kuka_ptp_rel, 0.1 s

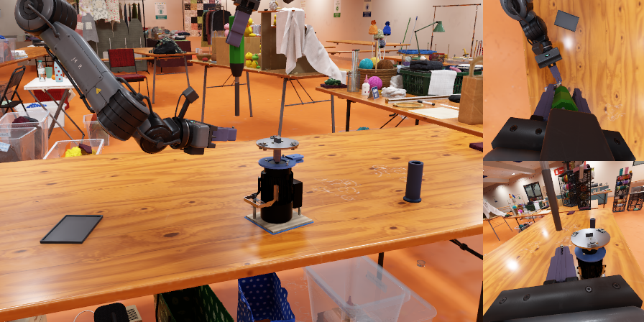R joints 5 24 -40 64 -66 28 158, 258 -28 981, -8 98 -17, 100 9 0, 2. L joints 75 24 -96 126 -68 -11 68, 254 -11 1195, -17 -31 -94, -87 49 0, 37. Torso joints 720. Base. Camera 1160 -602 1236, -79 53 -29, 56 83 -1

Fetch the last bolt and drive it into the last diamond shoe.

R: PTP_REL {A1 -0.16, A2 -0.27, A3 0.16, A4 0.49, A5 0.22, A6 -0.52, A7 0.39}
R: GRIP(0.0)
L: GRIP(0.0)
